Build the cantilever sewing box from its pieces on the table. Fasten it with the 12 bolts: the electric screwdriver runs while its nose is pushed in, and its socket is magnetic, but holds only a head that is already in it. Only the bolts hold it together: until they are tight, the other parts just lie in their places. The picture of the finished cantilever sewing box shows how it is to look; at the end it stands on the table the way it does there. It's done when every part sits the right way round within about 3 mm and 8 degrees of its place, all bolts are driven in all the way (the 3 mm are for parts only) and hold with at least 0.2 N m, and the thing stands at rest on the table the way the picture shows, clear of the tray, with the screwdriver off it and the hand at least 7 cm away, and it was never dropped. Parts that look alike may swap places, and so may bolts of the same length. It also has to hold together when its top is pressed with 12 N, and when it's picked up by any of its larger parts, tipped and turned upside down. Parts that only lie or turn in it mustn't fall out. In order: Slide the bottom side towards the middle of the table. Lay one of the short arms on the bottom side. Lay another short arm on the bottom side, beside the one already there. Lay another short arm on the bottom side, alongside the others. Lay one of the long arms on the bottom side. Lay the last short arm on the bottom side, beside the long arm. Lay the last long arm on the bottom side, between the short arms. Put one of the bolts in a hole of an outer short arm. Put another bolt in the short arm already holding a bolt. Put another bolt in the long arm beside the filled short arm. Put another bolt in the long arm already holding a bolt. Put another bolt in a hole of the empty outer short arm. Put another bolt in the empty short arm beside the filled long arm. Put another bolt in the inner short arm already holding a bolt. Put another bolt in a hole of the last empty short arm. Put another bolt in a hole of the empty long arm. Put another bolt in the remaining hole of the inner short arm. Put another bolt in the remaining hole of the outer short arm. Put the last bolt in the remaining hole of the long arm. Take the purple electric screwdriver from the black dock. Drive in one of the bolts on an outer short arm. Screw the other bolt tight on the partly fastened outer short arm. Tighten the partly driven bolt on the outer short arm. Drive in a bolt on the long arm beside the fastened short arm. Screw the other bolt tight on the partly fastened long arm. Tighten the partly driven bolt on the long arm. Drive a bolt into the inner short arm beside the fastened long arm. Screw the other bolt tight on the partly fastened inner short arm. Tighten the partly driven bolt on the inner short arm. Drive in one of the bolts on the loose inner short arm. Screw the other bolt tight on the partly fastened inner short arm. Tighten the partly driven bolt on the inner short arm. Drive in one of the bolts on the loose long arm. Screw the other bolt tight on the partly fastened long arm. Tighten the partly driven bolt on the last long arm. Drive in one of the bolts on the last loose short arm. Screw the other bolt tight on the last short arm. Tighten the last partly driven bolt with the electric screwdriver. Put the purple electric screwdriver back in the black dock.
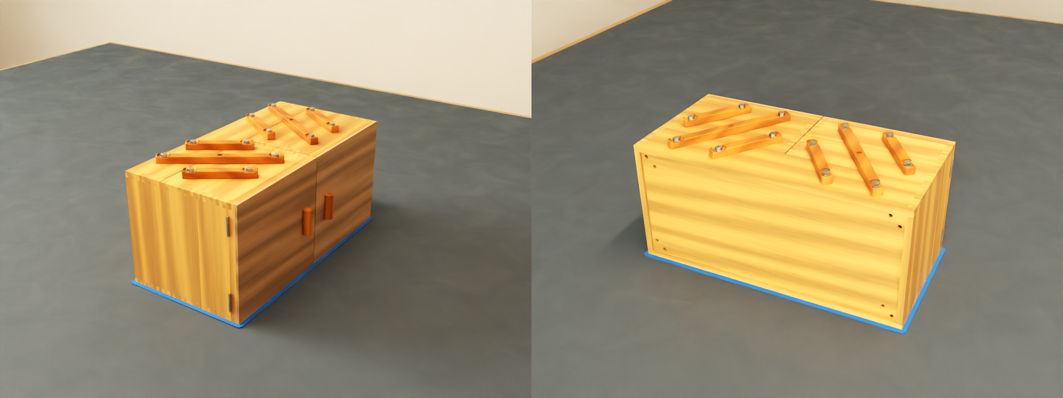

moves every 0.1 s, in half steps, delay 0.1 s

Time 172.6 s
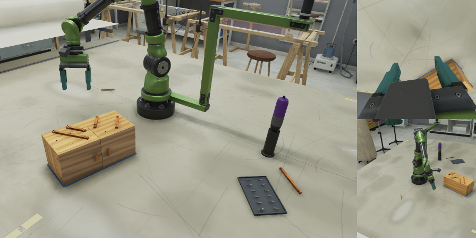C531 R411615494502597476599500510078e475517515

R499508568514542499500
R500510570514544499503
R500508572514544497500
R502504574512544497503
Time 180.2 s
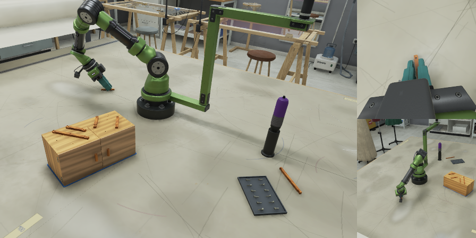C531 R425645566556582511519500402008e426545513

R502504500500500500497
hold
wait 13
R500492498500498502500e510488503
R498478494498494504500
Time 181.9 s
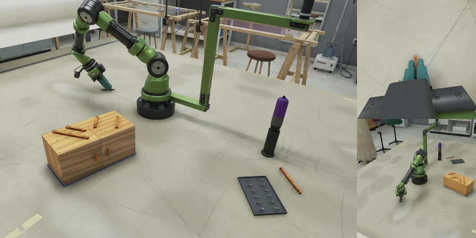C531 R425645566556582511519500402008e426545513

R487470483497484514500
R478470469493472522500
R470476461489466529500
R464486460488462531500
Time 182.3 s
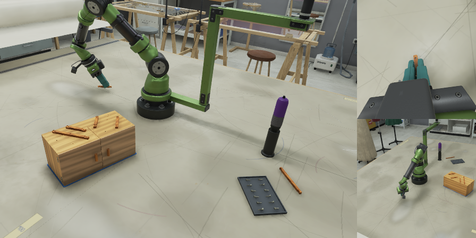C531 R422640561543589515533500406008e434537511

R464492458486460531500
R464496458483460529500
R464496458479462529500
R464494458477462527500
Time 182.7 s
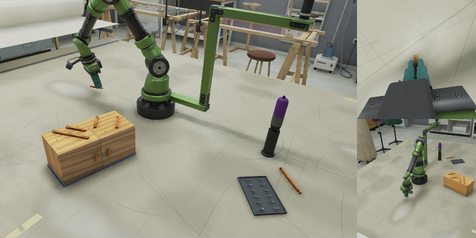C531 R414638552518597513559500419008e447527512

R464494456475462525500
R466494454473462525500
R470496453469462524500
R472496453467464522500e505498522
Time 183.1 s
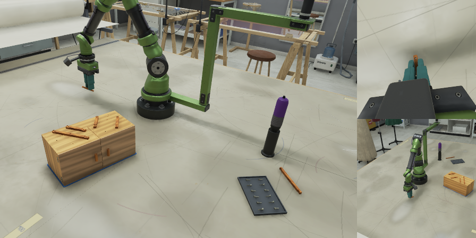C531 R407637542497600497579500439008e454523518

R475496451465464520500e493504512
R477496447465464518500e483508511
R481496447463464516500e472514509
R485494447461464514500e464518508
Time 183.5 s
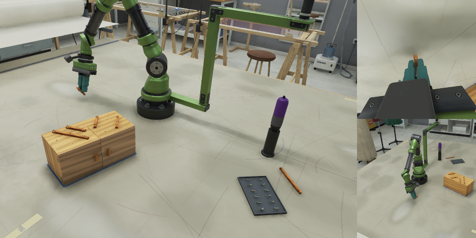C531 R401636532488595470593500462008e453523521

R485494447461464512500e456524506
R483494445460464510500e446532505
R483494443458464506500e440540501
R485494443458466504500e436546501
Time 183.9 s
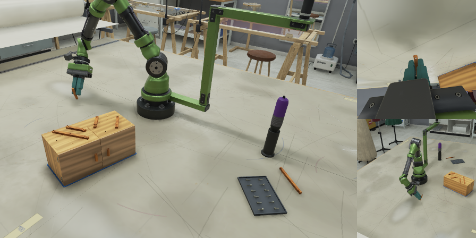C531 R398635520493581441599500488008e444528523

R487502445458466502500e434556499
R489514446462468500500e432564497
R492526460472476497500e442562493
R497534476484488499500e455552488
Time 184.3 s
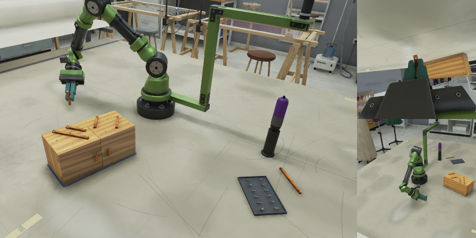C531 R395636508509561421599500512008e430540522

R499526490494496500500
R500512496498498500500
hold
hold
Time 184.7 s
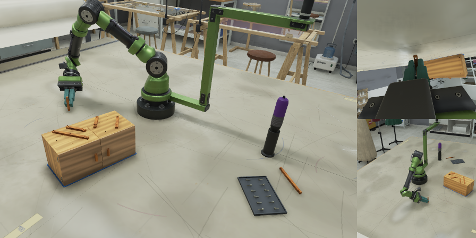C531 R395641506513557419599501516008e424547521

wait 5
R498504500e495506490
R498506502
R500506500e493510486
R500504500
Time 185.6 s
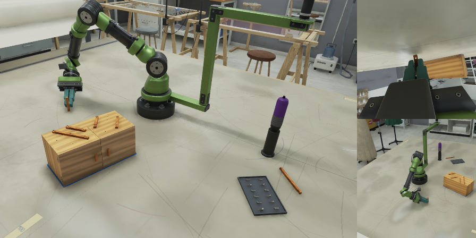C531 R395641507513557419599501516008e423548520

R500504500
hold
R498502500
R498502500
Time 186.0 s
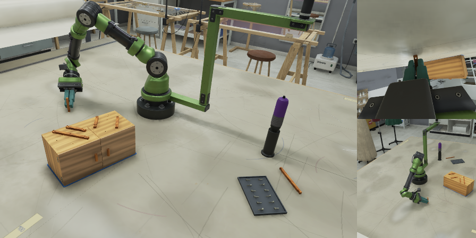C531 R395642507513557419599501516008e423549519

R500504500500500500518
R500504500
hold
hold
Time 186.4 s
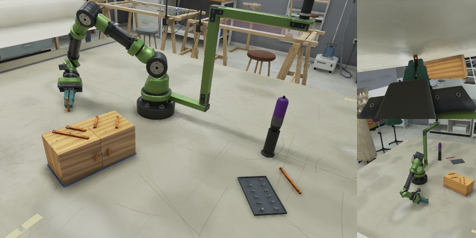C531 R394642507513557418599501516008e423549519

hold
hold
hold
hold
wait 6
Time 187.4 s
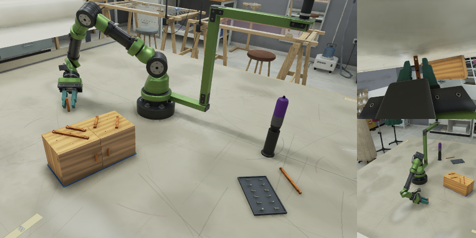C531 R394642507513557419599501516026e422549519

R500500500500500500505
R500500500508500502500
R500500500518500503506
R500500498530500504500
R500500498544500506503
R500498496554500507500
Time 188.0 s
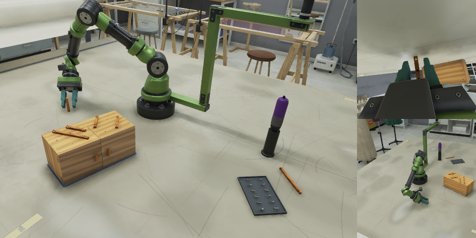C531 R394642507511567426599501516032e425546513

R498498496559500509500
R498500498559500511500e565476407
R500500500559500509503
R502500498559500509500
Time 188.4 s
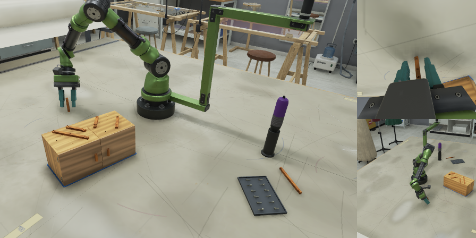C531 R394642506506591460599500516035e438538494

R502500496559500509500
R502500496559500509500
R502498496559500509497
R500498496559500509500
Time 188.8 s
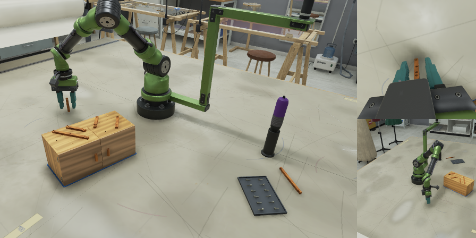C531 R395642505500600502599500516038e452541474

R500498494559500509496
R500500496559500509500
R502502496559500509496
R502502498557500509500e555624435
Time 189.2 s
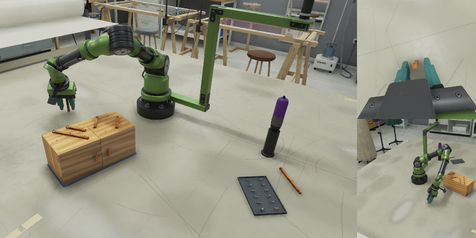C531 R395642504493590543599500516034e465558454

R502502498557500509496
R500500498548500508500
R500498498534500506500
R500498498520500503500
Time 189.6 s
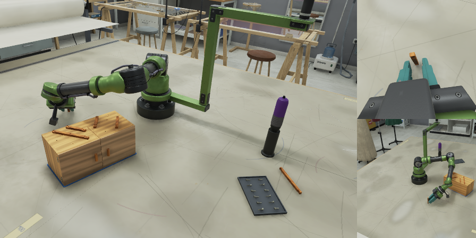C531 R395642504487563577599500516026e476586443

R500500500
hold
R500500500500500500503
R500500500500500500503
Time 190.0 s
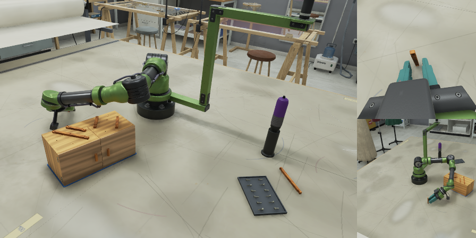C531 R395642504487558581599500516026e476588443

R500500500500500500503
R500500500500500500503
R500500500500500500496
hold
hold
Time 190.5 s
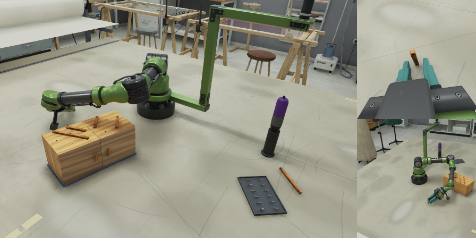C531 R395642504487558581599500516029e476588443

R500500500500500500497
hold
hold
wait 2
R500500502500500500495
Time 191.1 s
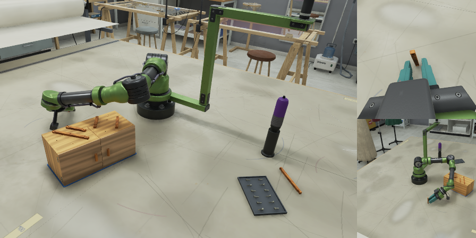C531 R395642504487558581599500516024e476588443

hold
R498500504500500500497
hold
hold
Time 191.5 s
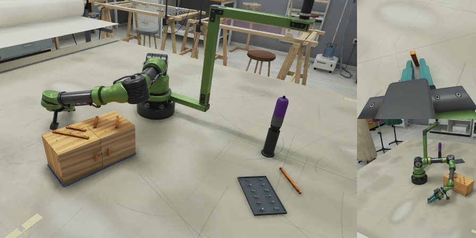C531 R395642504487558581599500516016e476588443

hold
R500500500500500500495
hold
R500500500500500500497
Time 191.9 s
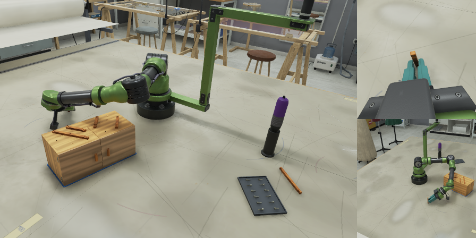C531 R395642504487558581599500516011e476588443

hold
R500500500500500500497
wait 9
R500498500
R502486496498498500500
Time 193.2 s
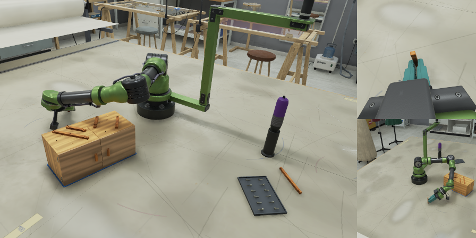C531 R395642504487558581599500516008e476588443

R506470492496496498500
R511452479490492497500
R518436465480486497500
R524432453474480493500
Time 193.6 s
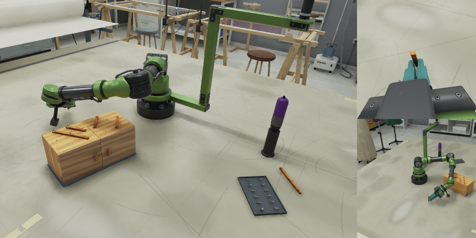C531 R396636502485561578598500519008e479582443

R525438445472476491500
R525444445471476489500
R525444447469476488500
R527444447469476488500
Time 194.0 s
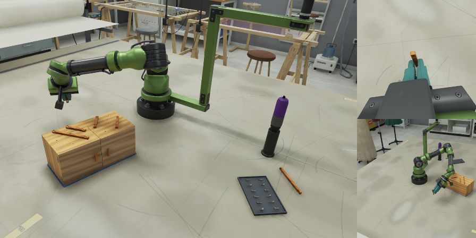C531 R401622491477576560594500535008e490560450

R529446446471476485500
R529452442473476483500
R529454436473474481500
R527460433471474481500
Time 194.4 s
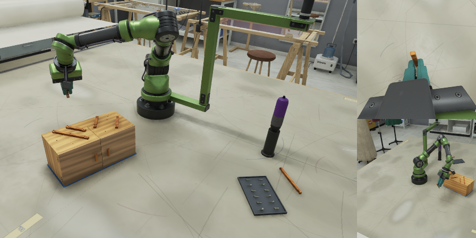C531 R407611479477590538586500552008e496542462

R527466433473474479500
R527474431475474477500
R527478431475474475500
R527482431475474475500
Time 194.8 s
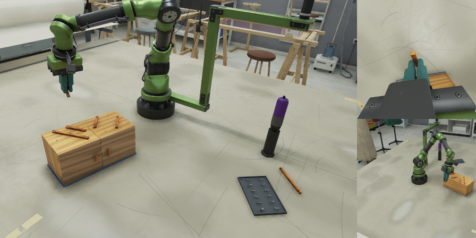C531 R413603465486598515574500568008e495531474

R527486431477474475500
R527490431479476473500
R524496429481476473500
R522502427481476473500
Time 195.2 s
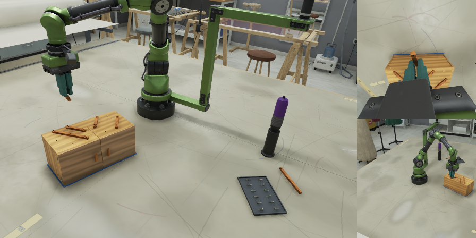C531 R419600450503600497560500580008e488527480

R520510423483476473500
R520514423485476471500
R520514425487476471500
R522514425486476471500
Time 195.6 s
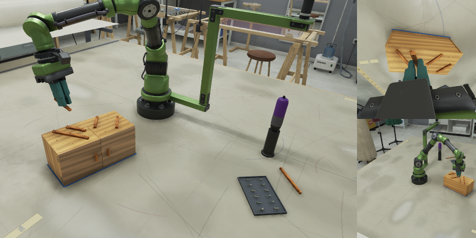C531 R424601434525596488544500590008e478531474

R524514425486476471500
R523524431489478473500
R519538441493480474500
R514546457495486482500
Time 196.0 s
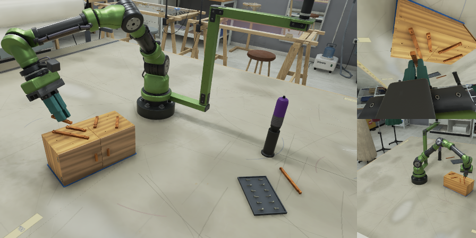C531 R428605418547587486527500596008e466540467

R509544478497492490500
R506530492
hold
R500502500
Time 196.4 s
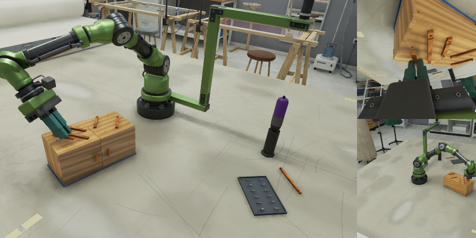C531 R431613412556582489520500598008e460548462

hold
hold
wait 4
R500504498e504504494
R500508498
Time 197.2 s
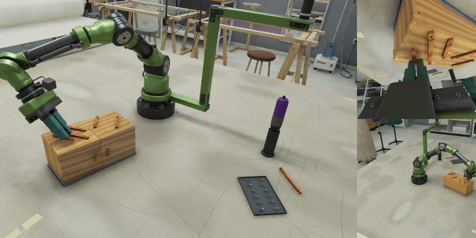C531 R431613412556582488520500598008e461548462

R500508498
R498506500
R498504500
hold
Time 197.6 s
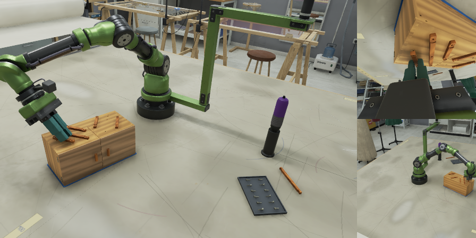C531 R431615412556582488520500598008e461549461

R500502500
R500504500
hold
hold
hold
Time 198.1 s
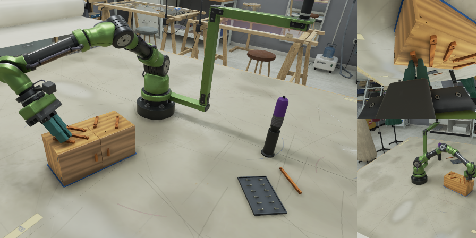C531 R431616412556582488520500598008e461550461

hold
R500502500
hold
R502502500
R502502500
hold
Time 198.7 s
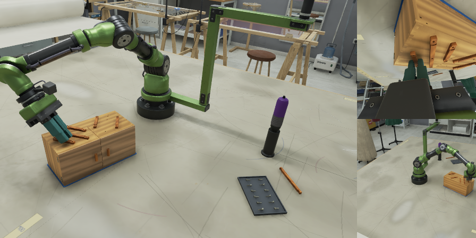C531 R431616412556582488520500598008e461550461

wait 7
R500500500500500500511
hold
hold
hold
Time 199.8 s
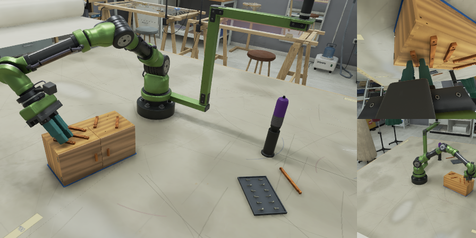C531 R431616412556582488520500598019e461550461

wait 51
R502494500
R506480500500496502500
R516466499500490504506
R534458498500476506500
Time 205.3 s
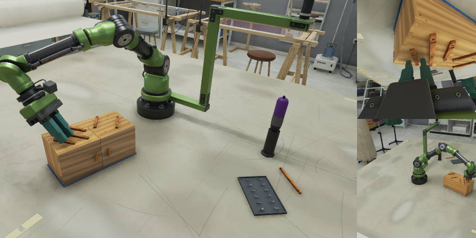C531 R431614412556582489519500598019e461549461

R550460499500464508511
R560470503501458510500
R564480503499456512506
R564486501499454512500
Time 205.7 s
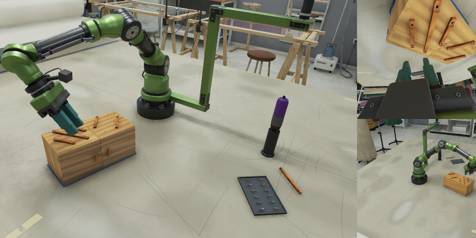C531 R441606412552586501497501600030e467544463

R564486499499454510506
R564486499497454510500
R564488499497454510505e548484508
R564490499495454510500
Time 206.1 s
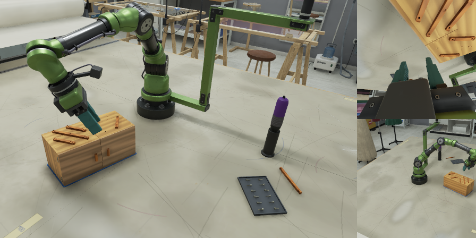C531 R455603412541590515463501593042e476539465

R564490499495454510506
R562490497493452510500
R562490497492452508505
R564490495492454508500
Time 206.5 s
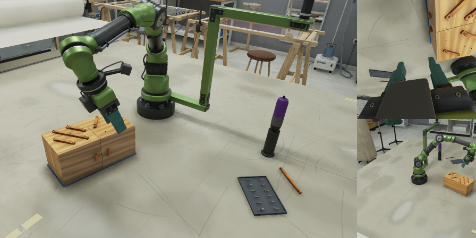C531 R468601411527594523434501575053e486536467

R566492495490454506506
R564494495490454506500
R564496497490454505505
R566496497490454505500
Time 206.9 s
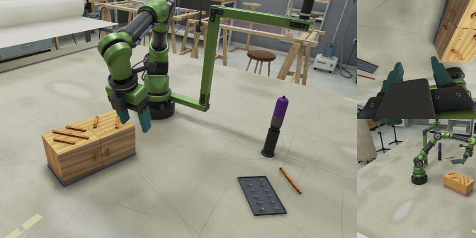C531 R482599410513596523412500548064e493533471

R568496495488454505506
R568498495488454503500
R568502495488452501504
R568504495488452501500
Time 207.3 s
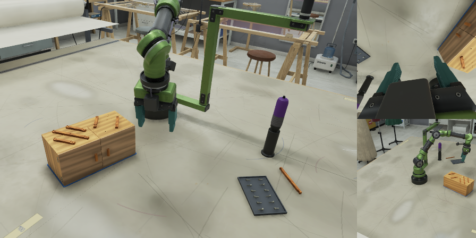C531 R496599409503598518401500515075e498531476

R570506496488454499504
R572506498488456497500e507492512
R574508498488456497503
R572510498490456497500e502496506
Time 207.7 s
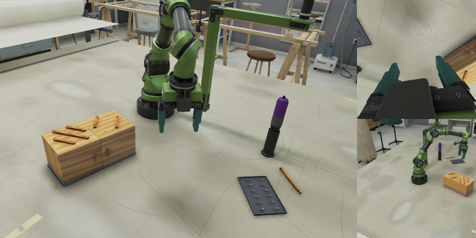C531 R511600409499600509402501480083e501529479

R572514500490456497500
R572516498490456495500
R576516498490456493504e506504496
R574518498492456492500e499506490
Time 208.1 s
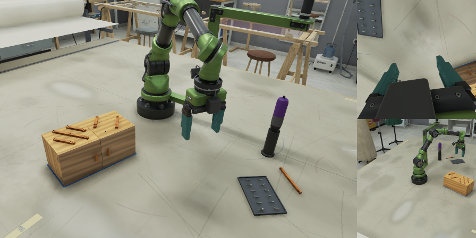C531 R527603408500600501414500449086e503529480

R572520500492458492500
R572522500492458492500
R574522500492458490503
R574524500494458490500
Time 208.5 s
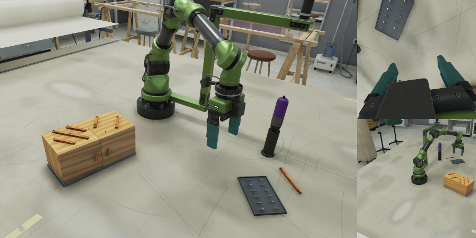C531 R543607408505600496434500425090e505531477

R574526504495458490500
R576528506495460490500
R577528508495460490500
R574526506495460490500e511528471
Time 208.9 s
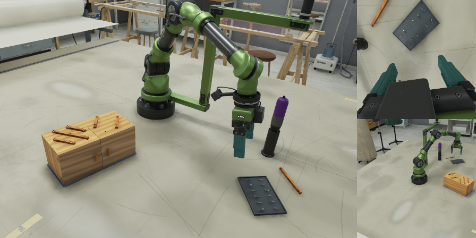C531 R559612409514599495460501408093e508535474

R572526504497460488500
R572530502497462488500
R568530505497466490500
R554524503500474492500
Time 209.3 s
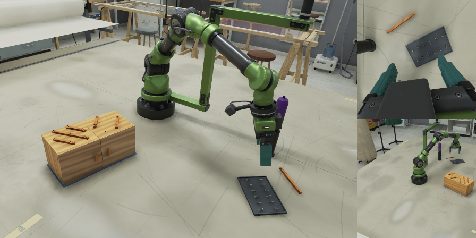C531 R575618410523597498489500401093e512542467

R536514502500482494500
hold
R504500502
hold
